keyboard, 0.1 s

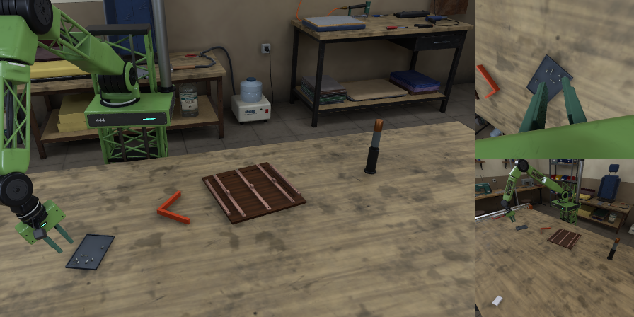R -496 783 856, 35 93 13, -66 34 -67, 26. Base. Camera 874, 0 50 87, 100 1 0

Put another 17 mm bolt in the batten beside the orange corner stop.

> d4 r3 w2 q6 l4
